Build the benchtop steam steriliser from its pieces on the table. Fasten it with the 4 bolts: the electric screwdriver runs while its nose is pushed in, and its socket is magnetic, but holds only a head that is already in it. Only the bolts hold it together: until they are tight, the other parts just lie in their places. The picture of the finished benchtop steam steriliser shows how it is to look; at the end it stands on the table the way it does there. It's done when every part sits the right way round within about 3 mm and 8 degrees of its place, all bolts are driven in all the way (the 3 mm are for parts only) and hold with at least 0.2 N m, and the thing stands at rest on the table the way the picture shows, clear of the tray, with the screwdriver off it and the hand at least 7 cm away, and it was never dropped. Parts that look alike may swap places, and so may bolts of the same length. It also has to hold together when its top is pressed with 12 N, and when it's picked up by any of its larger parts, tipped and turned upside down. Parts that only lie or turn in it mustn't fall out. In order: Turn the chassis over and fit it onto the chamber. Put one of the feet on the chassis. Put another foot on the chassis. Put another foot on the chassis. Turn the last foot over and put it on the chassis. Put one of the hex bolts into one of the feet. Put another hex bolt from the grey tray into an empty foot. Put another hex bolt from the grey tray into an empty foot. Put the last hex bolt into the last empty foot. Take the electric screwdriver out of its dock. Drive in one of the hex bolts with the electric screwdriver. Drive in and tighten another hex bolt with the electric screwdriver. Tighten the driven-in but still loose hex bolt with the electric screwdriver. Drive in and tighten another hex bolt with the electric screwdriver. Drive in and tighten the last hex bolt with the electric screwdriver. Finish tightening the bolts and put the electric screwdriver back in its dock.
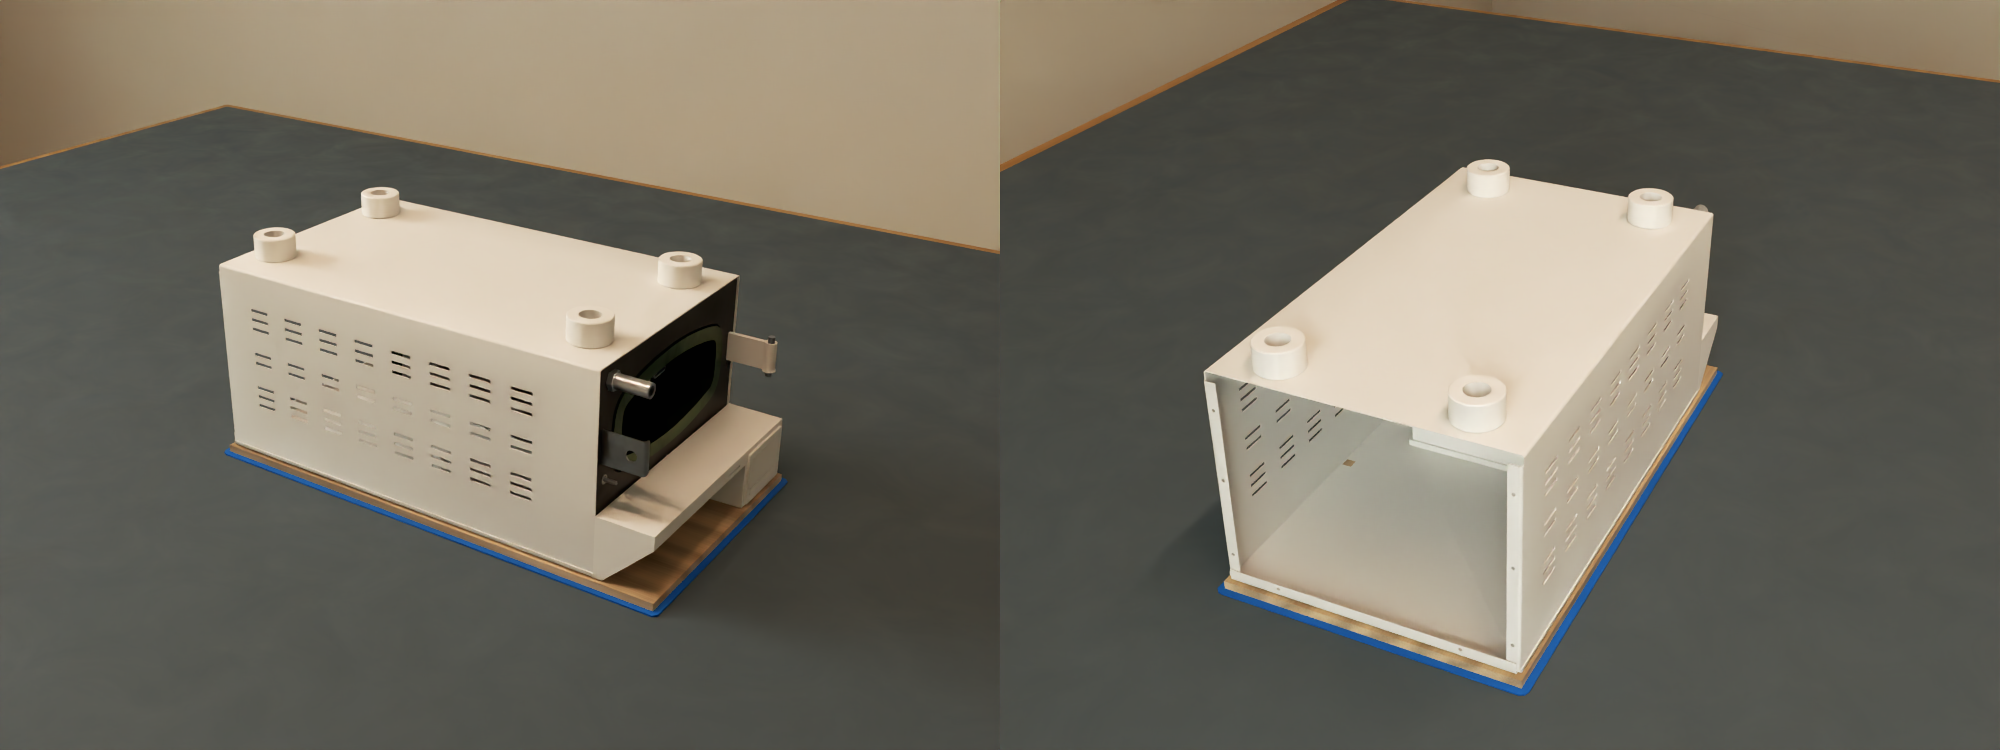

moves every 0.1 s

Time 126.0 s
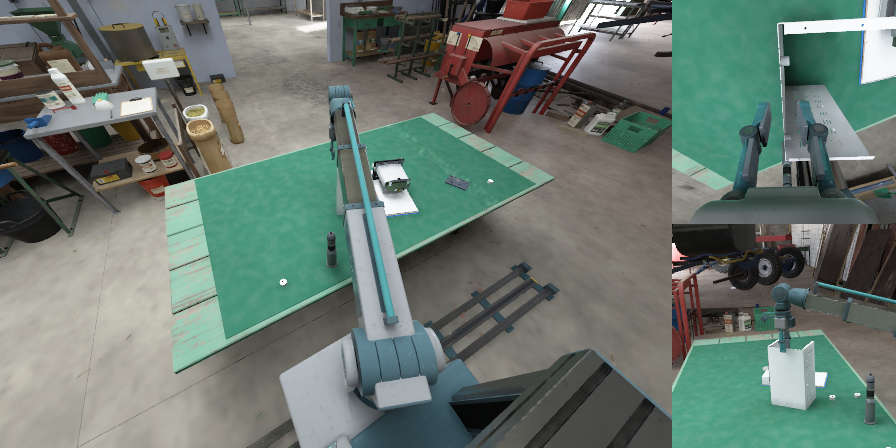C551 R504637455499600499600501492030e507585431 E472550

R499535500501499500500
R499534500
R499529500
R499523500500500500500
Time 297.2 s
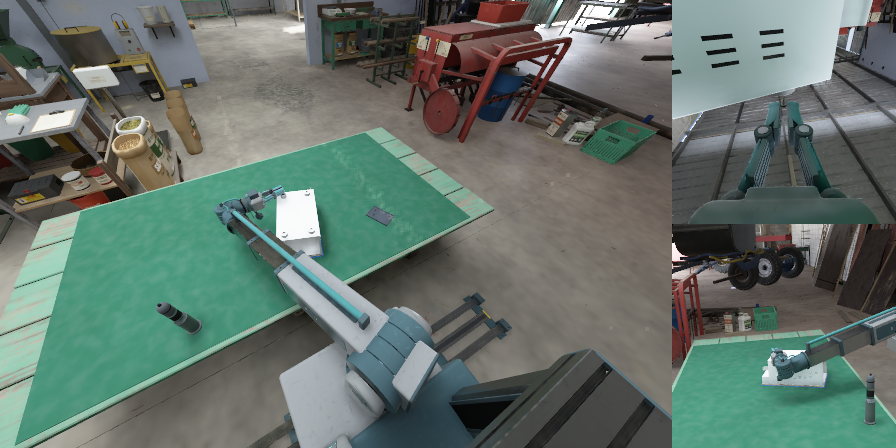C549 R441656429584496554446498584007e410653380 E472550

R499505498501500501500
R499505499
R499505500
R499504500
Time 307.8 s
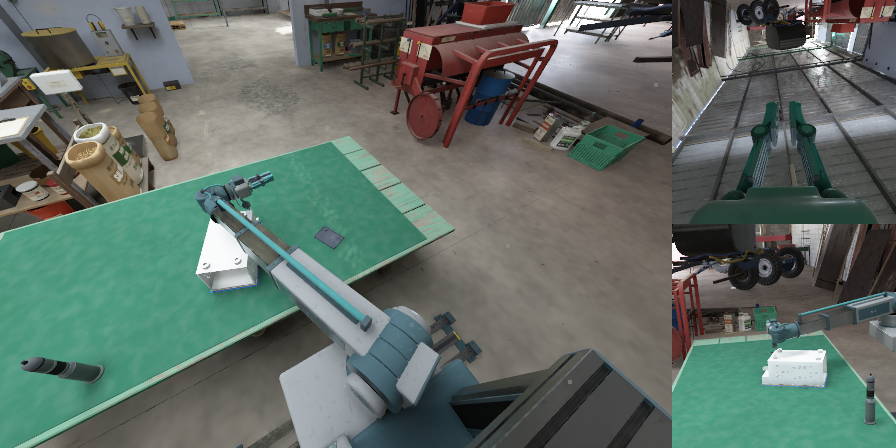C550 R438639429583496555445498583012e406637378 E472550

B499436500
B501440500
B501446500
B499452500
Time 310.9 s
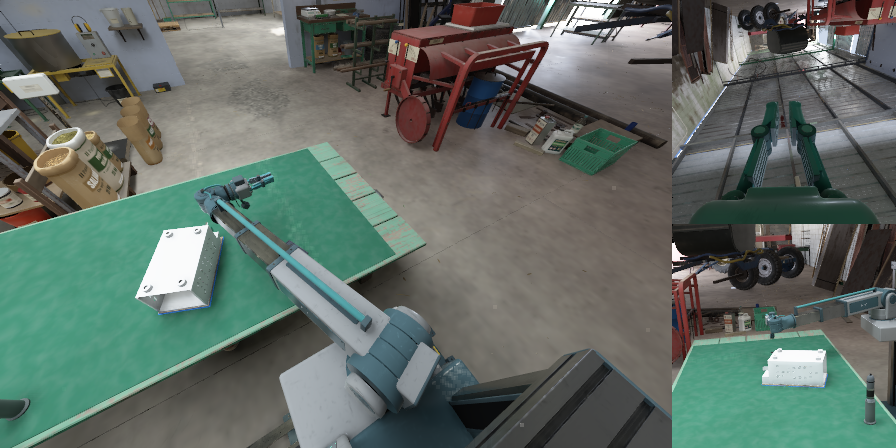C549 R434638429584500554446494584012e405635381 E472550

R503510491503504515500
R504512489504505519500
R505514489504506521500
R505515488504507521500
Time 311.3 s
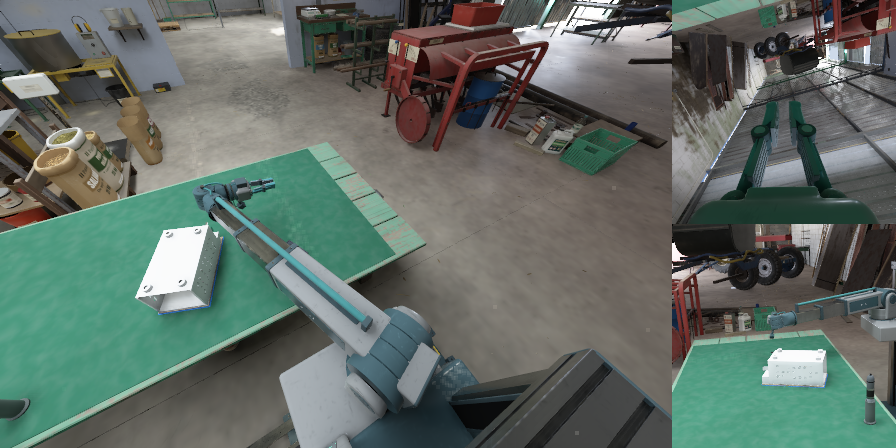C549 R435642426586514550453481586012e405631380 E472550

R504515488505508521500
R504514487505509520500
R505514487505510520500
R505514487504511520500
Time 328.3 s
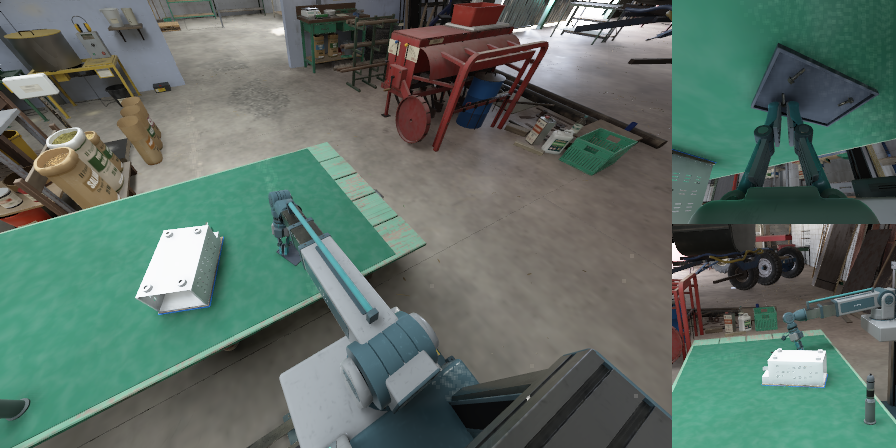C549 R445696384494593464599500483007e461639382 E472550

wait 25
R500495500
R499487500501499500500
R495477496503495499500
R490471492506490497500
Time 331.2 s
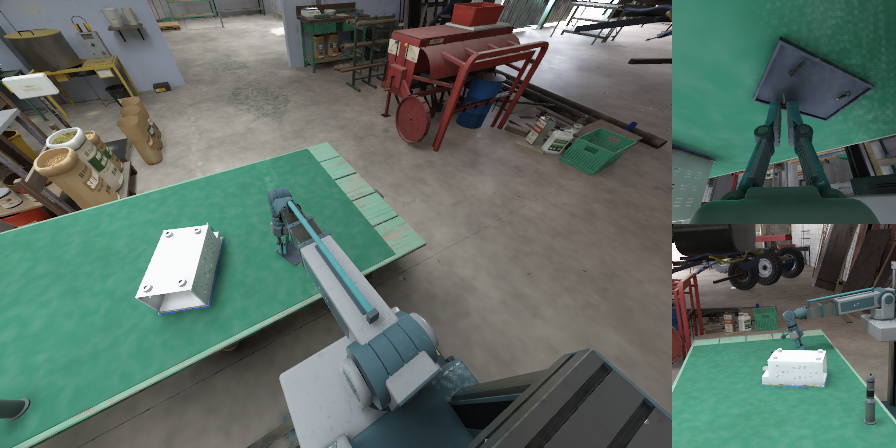C549 R445692383494593465599500485007e460636381 E472550

R485471489509486495500
R483475488511483494500
R482480487512482494500
R482483487512481494500
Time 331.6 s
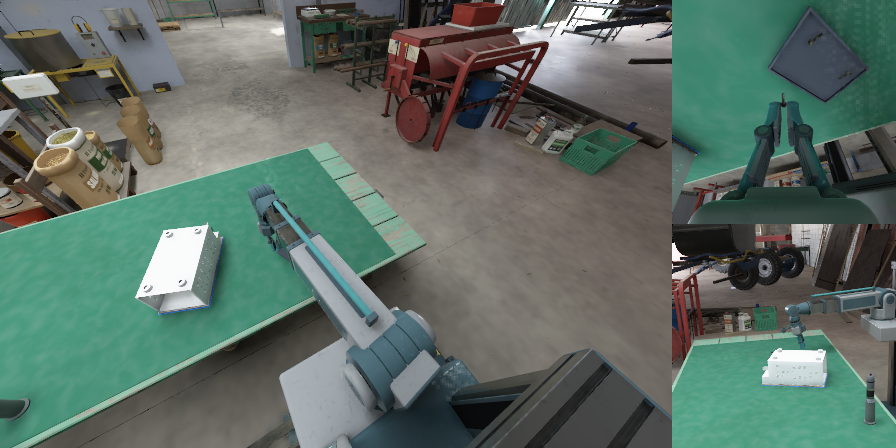C549 R439683380506597477600494504007e450626372 E472550

R481485487511481494500
R481486487511481494500
R481487487511480493500
R482488487511480493500
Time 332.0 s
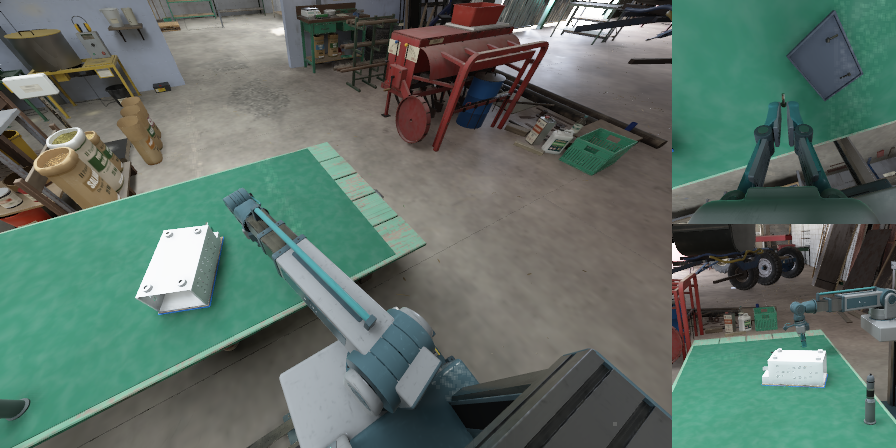C549 R432678375518598493595485526007e439622360 E472550

R482488487510480493500
R482488488509480493500
R482489488509480493500
R482489489509480492500
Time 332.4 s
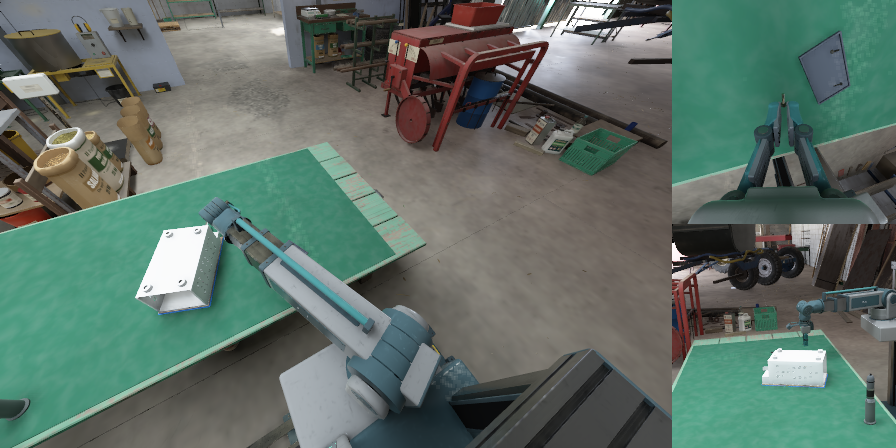C549 R426673371526596510585472546007e430619348 E472550

R481490489510481492500
R481490489510481492500
R481490488509480492500
R481490487509480491500
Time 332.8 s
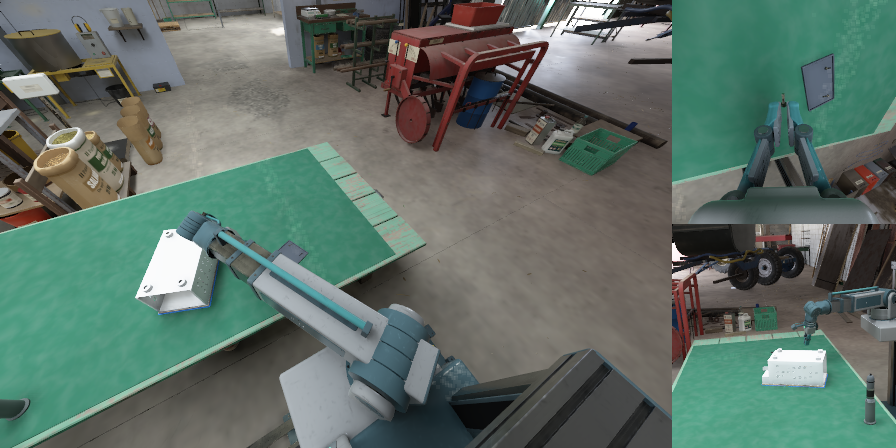C549 R420670367530592526571460558007e423619336 E472550

R482490488509480491500
R482491488509480491500
R483491489508481491500
R483491489508481490500
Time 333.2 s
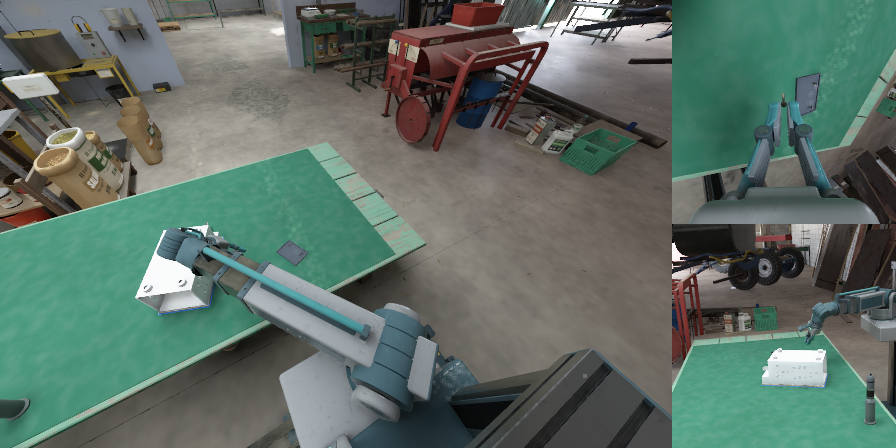C549 R413667363532584543550446568007e418619325 E472550

R483492490509481490500
R483493489509481490500
R483493489509481490500
R483493489509481490500
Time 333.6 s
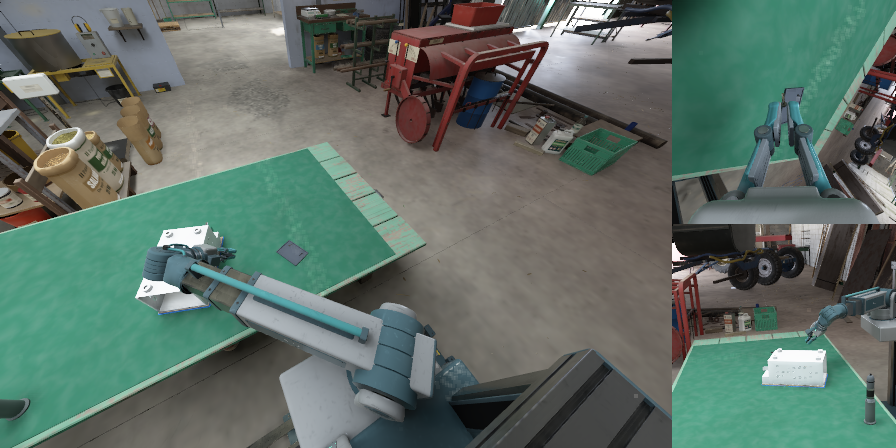C549 R407663359529574561523433571007e414622314 E472550

R482492489509481489500
R482492488508481489500
R482493488508481489500
R482494488509482489500
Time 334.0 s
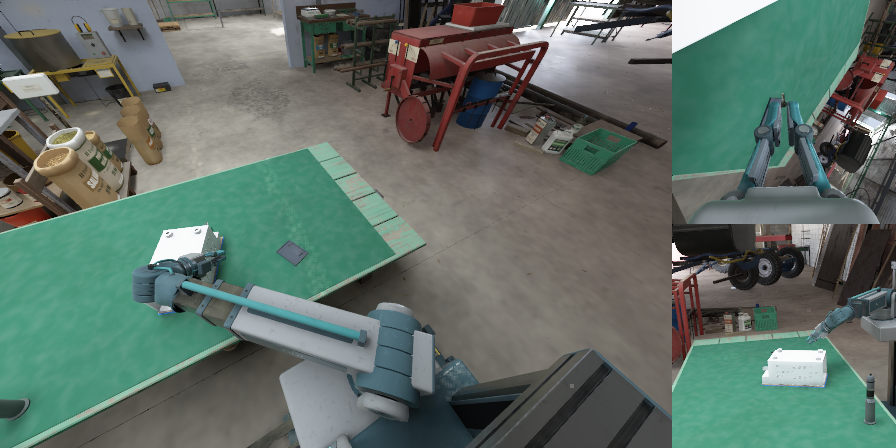C549 R400661355523563574497425566007e412624305 E472550

R482494488510482488500
R482494488510482488500
R481494488509482488500
R481495489509482488500
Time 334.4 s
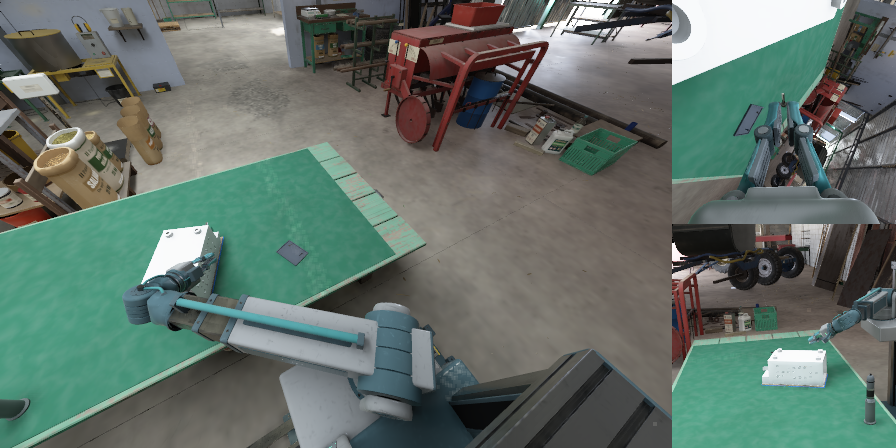C549 R394659351513551585472420553007e412628297 E472550

R481495489510483488500
R481495489510483488500
R482494488510483487500
R482494489510483487500
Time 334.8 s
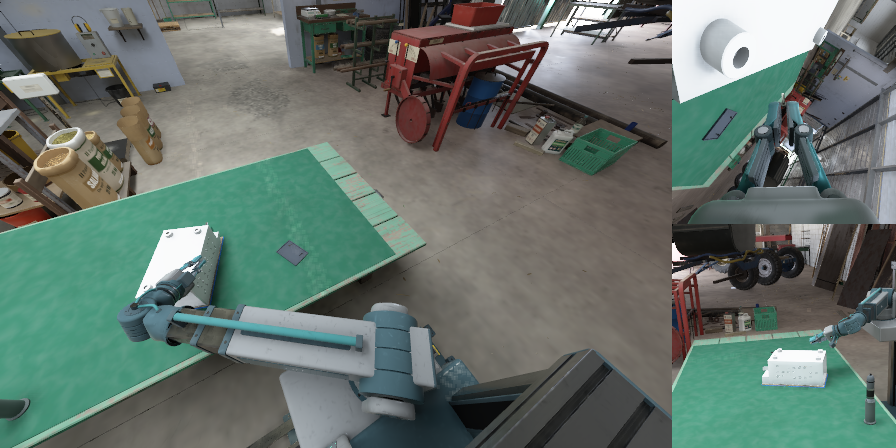C549 R388657347503541591453420538007e412632290 E472550

R481494489511483487500
R481495489511484488500
R481495488512484488500
R482495488512484487500
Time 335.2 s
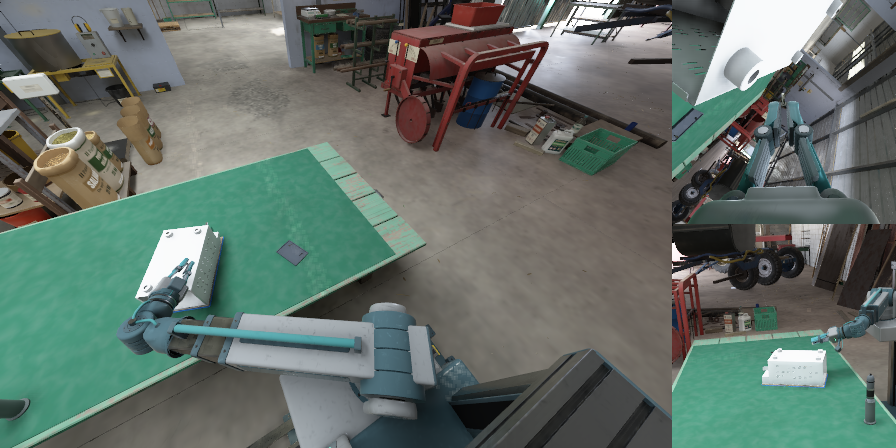C549 R381655343490530595435426516007e413636285 E472550

R482495488512484487500
R482496489512485487500
R481497489512485487500
R481498489513485487500
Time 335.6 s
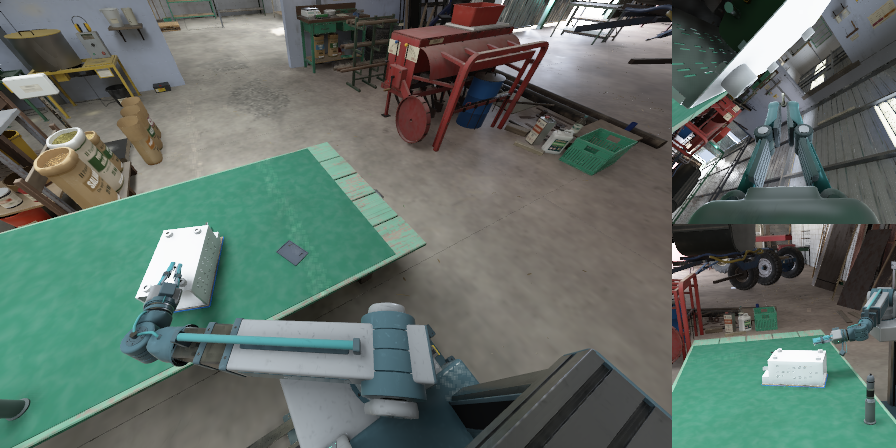C549 R374653339474517595422439490007e414639282 E472550

R481498489513485488500
R481499489513485488500
R481499489514485488500
R481499489514486488500
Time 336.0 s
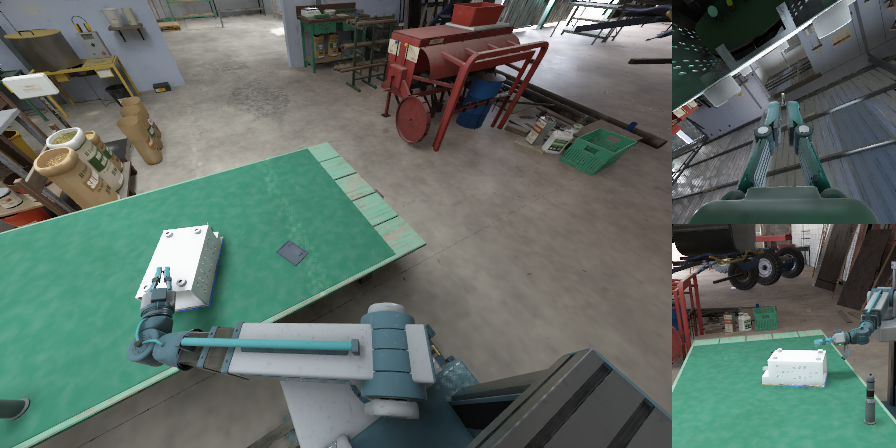C549 R368653335461508592418453469007e416643281 E472550

R481500489515486488500
R481500489515486488500
R480502490515487488500
R480503490515487488500
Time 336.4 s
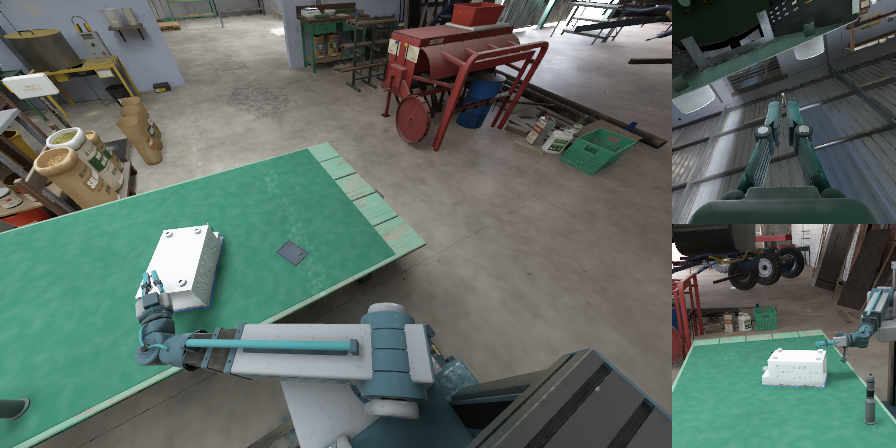C549 R360653331445498583419475446007e416647282 E472550

R481506491515488489500
R482508493514489490500
R485510496511491493500
R489512498507494495500
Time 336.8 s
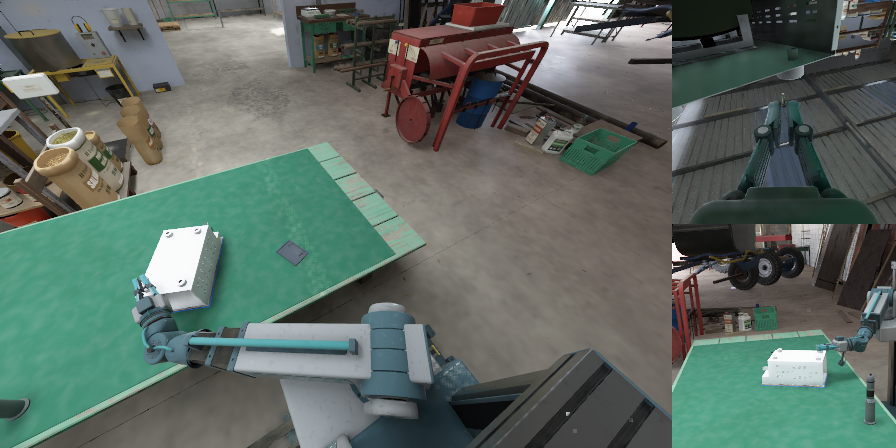C549 R353655329434492575426495433007e416652284 E472550

R494510500
hold
R500502500500499499500
hold
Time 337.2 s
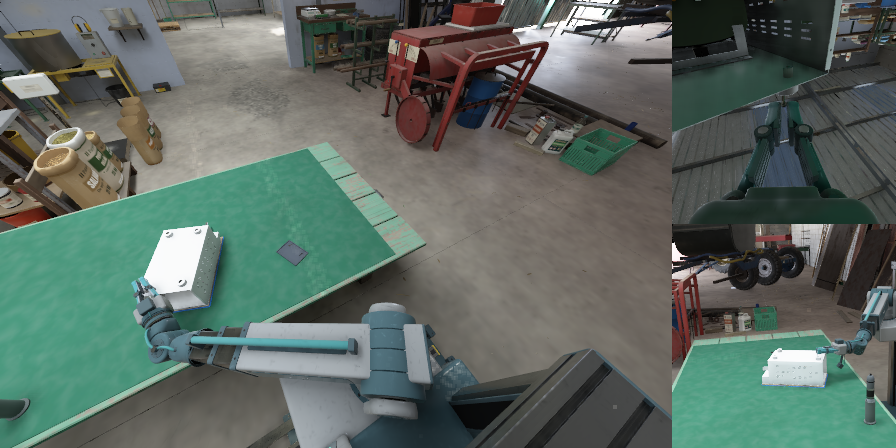C549 R352658329432492572427499431007e415654285 E472550

R500500500
hold
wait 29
R500501500
R500502499
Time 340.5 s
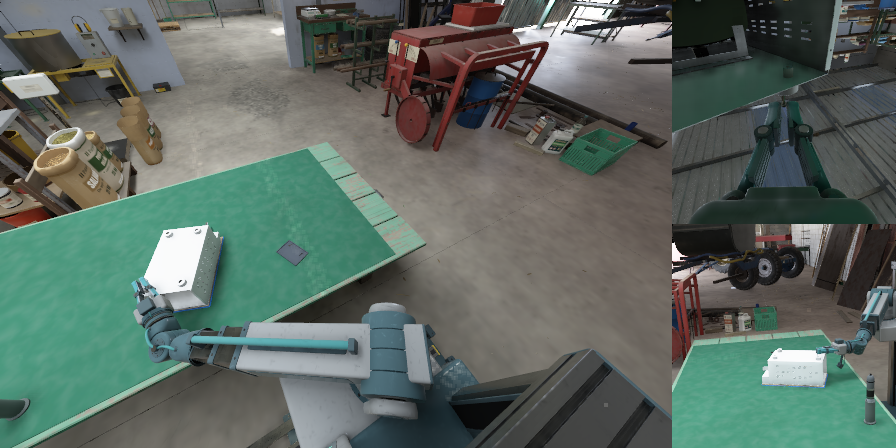C549 R352658329431492572428499431007e416654285 E472550

R500504498500500501500
R500505498
R500506498
R500505499
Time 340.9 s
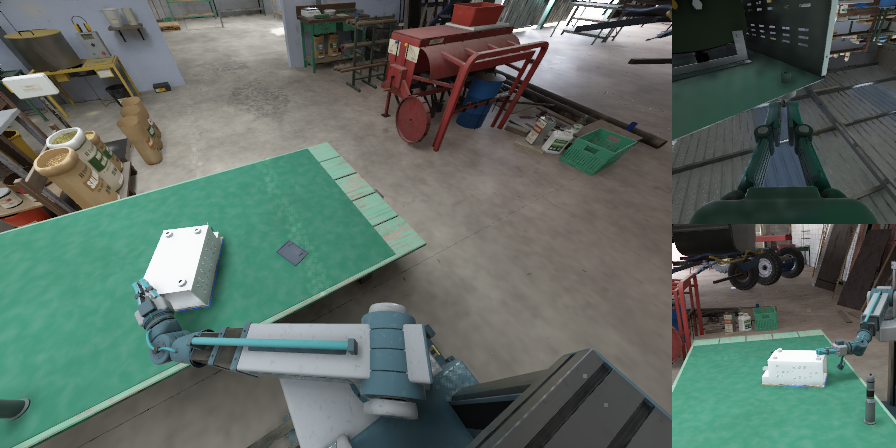C549 R352659328431492572428498431007e416656284 E472550

R500505500
R500504500
R500503500
hold
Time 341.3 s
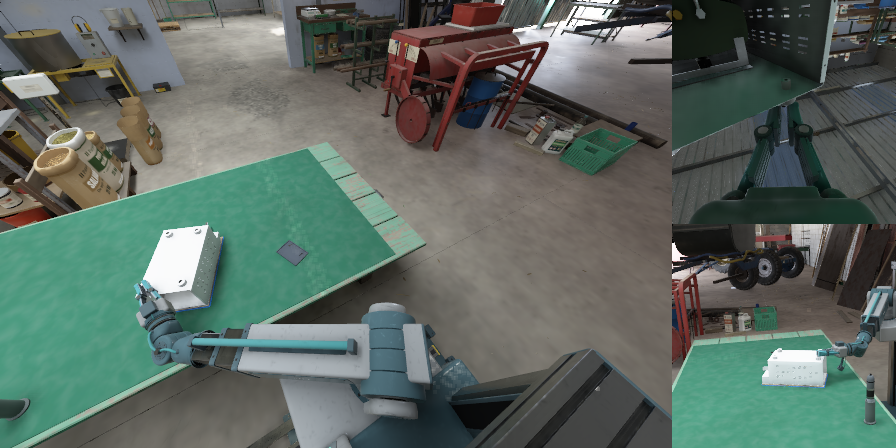C549 R352661328431492572428499431007e415657284 E472550

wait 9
R500500501
R500500501499499501500
hold
hold
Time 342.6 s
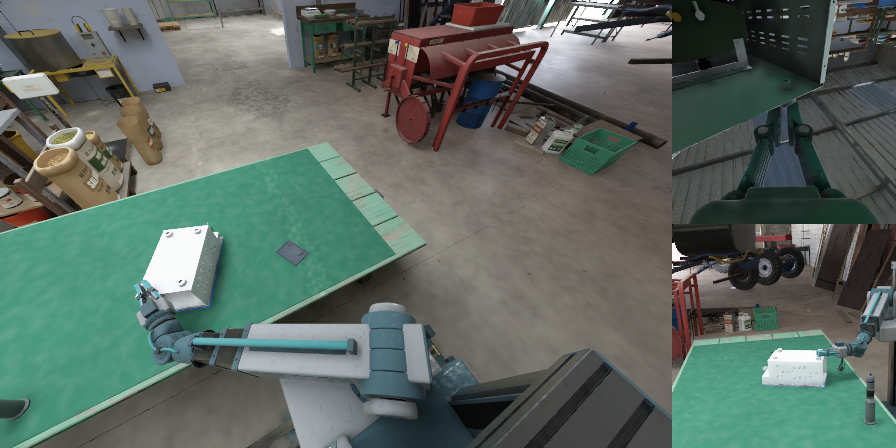C549 R352661328431492572428497430007e416657285 E472550

hold
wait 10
R500501500
R500503500
R500504500
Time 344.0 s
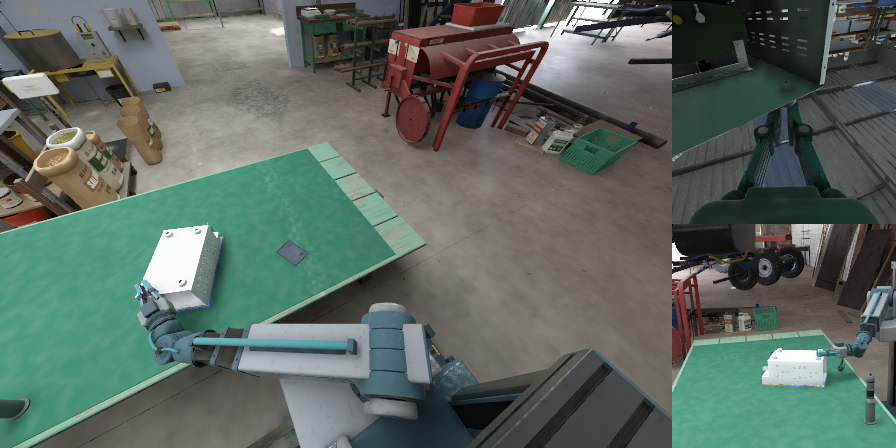C549 R352661328431492572428497430007e416657285 E472550

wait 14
R500501500
R500499500500500500500
R500498500
hold
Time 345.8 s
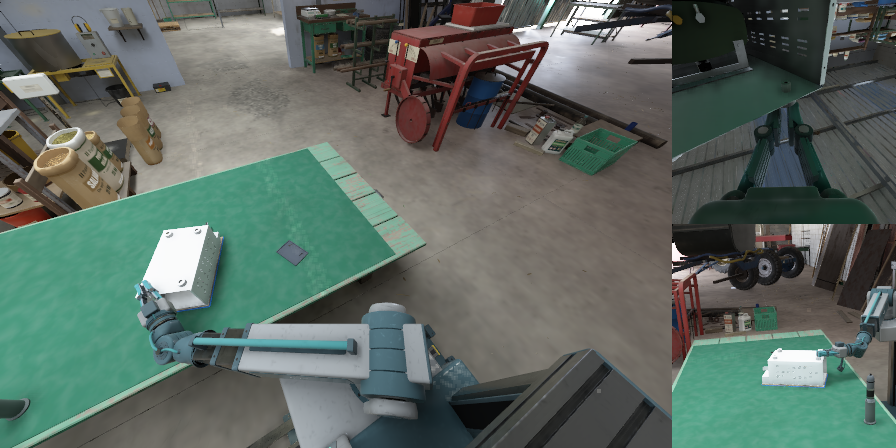C549 R352661328431491572428497430007e416658285 E472550

hold
hold
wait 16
R501500499500500501500
hold
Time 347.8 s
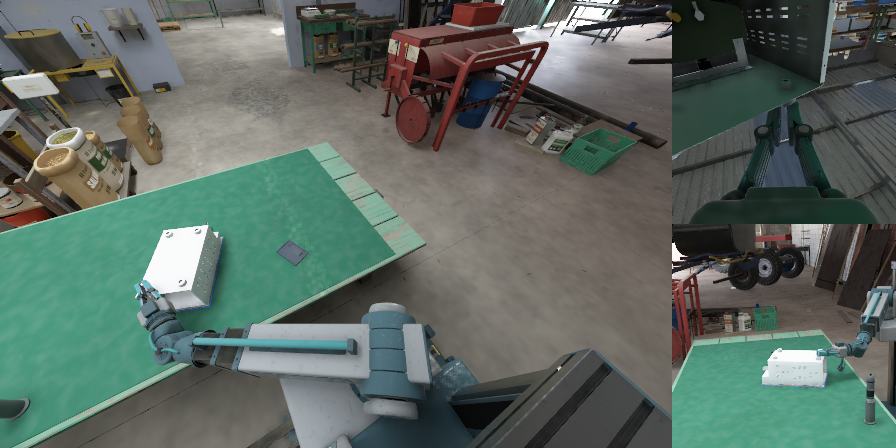C549 R352661328431491572428497430007e416658285 E472550

hold
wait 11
R500502500
R500503500
hold
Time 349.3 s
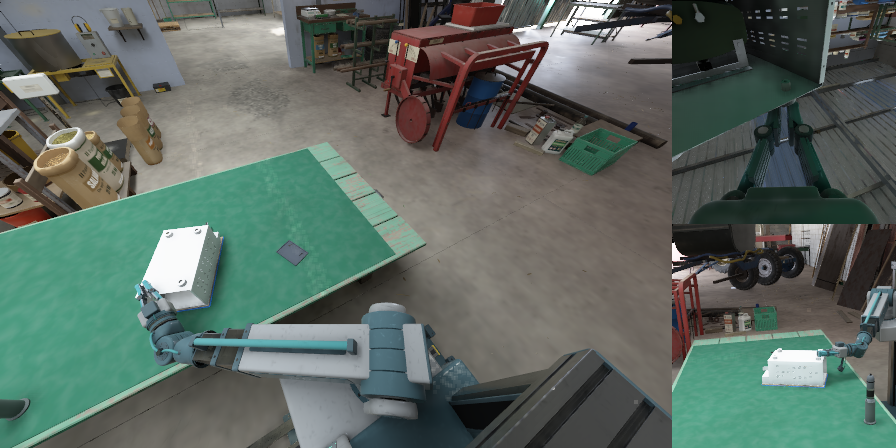C549 R352661328431490572428497430007e416658285 E472550

hold
hold
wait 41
R500500500500500500515
R500500500500500500505
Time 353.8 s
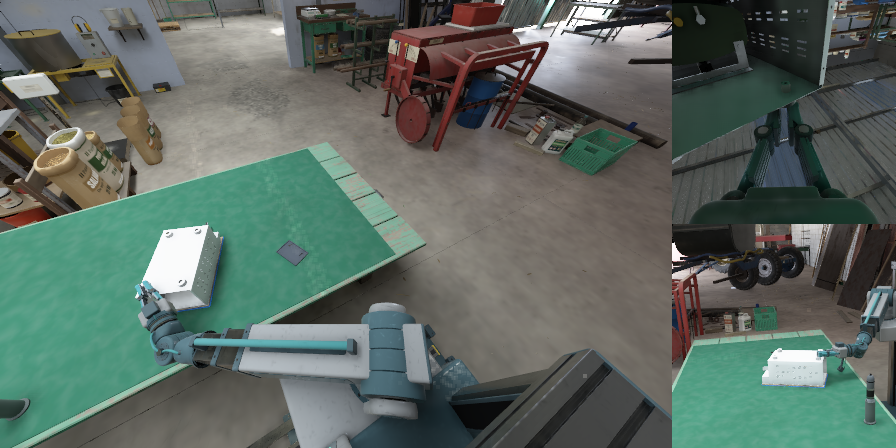C549 R352662328431491572428497430007e416658285 E472550

hold
hold
hold
hold
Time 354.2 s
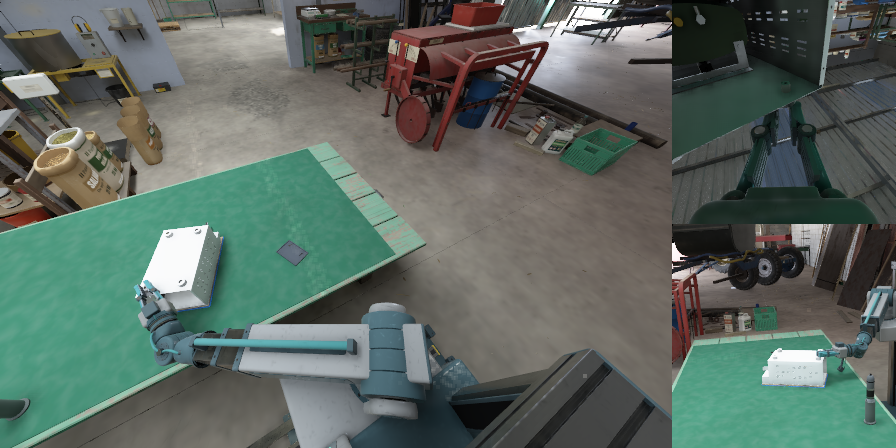C549 R352662328431491572428497430012e416658285 E472550

hold
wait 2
R502496498
R504491496
R511486490
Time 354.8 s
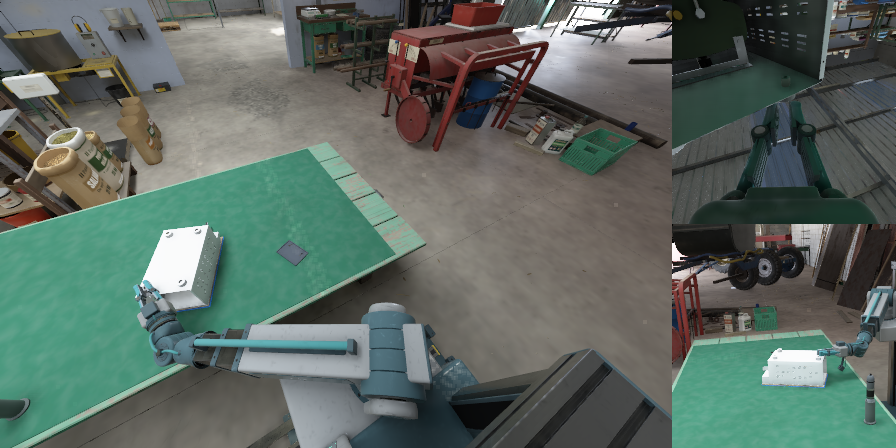C549 R353660327431491572428497430012e417657284 E472550

R518484483499500501500
R522482486495503503500
R523481494490506507500
R521484504486509510500
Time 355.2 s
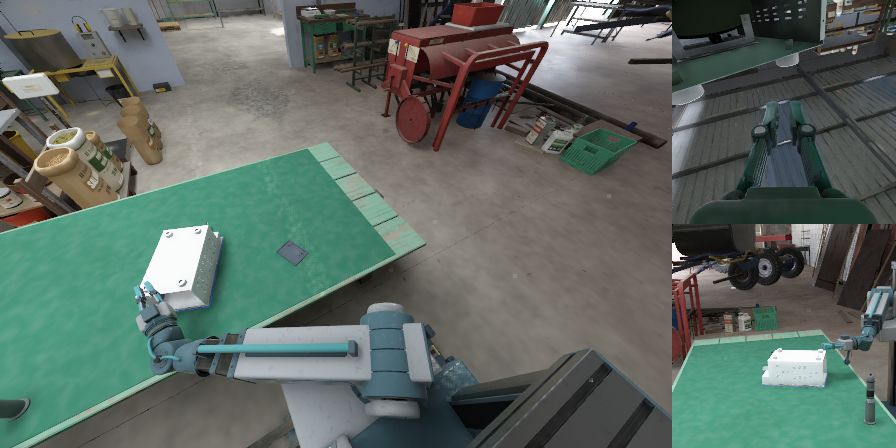C549 R360654323434493575426488434012e422651279 E472550

R519488508484511511500
R518492511483511512500
R517494512484512512500
R517496512484512513500
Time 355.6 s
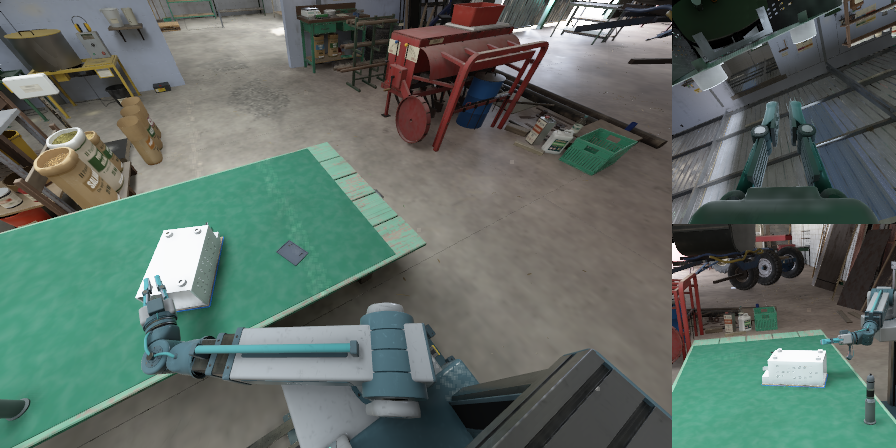C549 R366651326444499583422467447012e423645278 E472550

R516498512484512513500
R517499512485512513500
R517499512485513513500
R517500512486513514500
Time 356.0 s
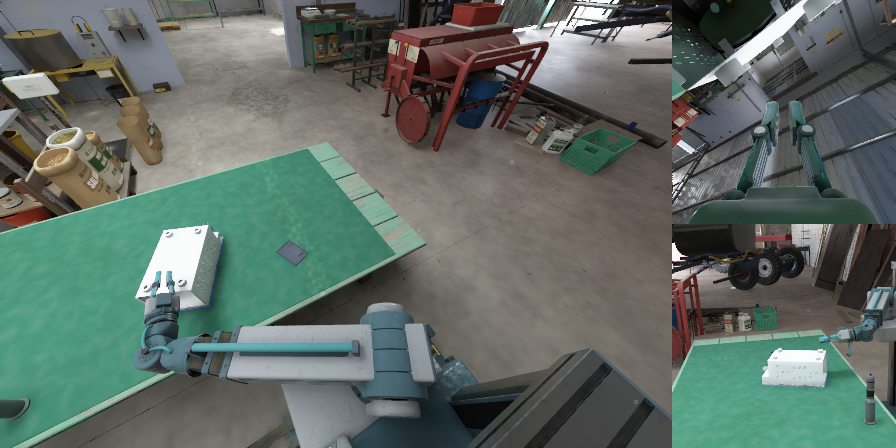C549 R373650331458508590423444470012e422641278 E472550

R517500512486513514500
R517501513486513514500
R517501513486513514500
R517501512487514514500
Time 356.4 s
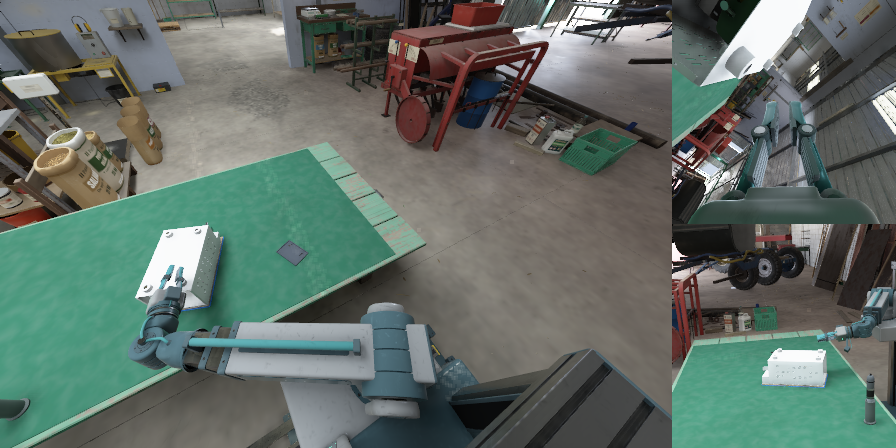C549 R379650335471518594431428492012e422637280 E472550

R517501512488514514500
R516502512488514514500
R516502512488514514500
R516502512488515514500
